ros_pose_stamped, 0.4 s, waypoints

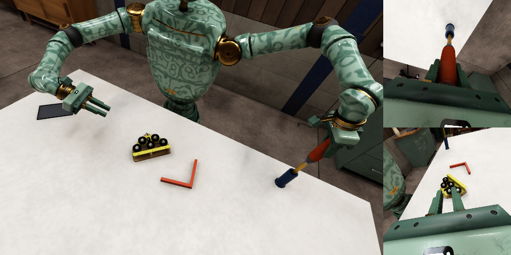R 534 -74 198, -28 86 -43, 95 30 -2, 22. L 331 687 286, -6 25 -97, -98 -17 1, 36. Base. Camera 852 376 711, -63 -19 -75, -44 89 14
right_pose: {position: {x: 0.5339, y: -0.0744, z: 0.1977}, orientation: {x: -0.503, y: -0.678, z: -0.310, w: 0.438}}
right_gripper: {position: 0.0215}
left_pose: {position: {x: 0.3314, y: 0.6873, z: 0.2860}, orientation: {x: -0.759, y: 0.638, z: 0.104, w: 0.079}}
left_gripper: {position: 0.0362}
base: {forward: 0.0000, left: 0.0000, turn_left: 0.000}

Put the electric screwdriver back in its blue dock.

left_pose: {position: {x: 0.3307, y: 0.6863, z: 0.2282}, orientation: {x: -0.759, y: 0.638, z: 0.103, w: 0.078}}
left_gripper: {position: 0.0267}
base: {forward: 0.0000, left: 0.0001, turn_left: 0.000}
